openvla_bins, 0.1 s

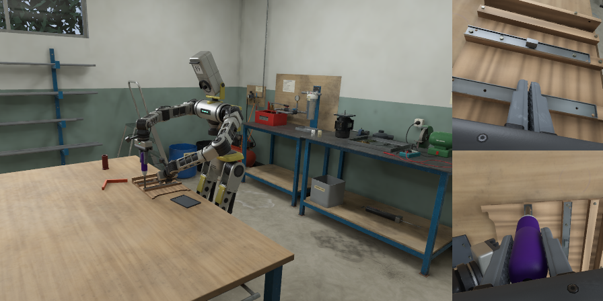R -463 60 1800, -4 97 24, -71 -20 67, 33. L -382 181 1891, -48 43 77, 81 -13 57, 3. Base. Camera 708, 3 -97 -25

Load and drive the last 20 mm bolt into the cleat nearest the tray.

128 128 128 128 128 128 55 128 128 128 128 128 128 15 128 128 128
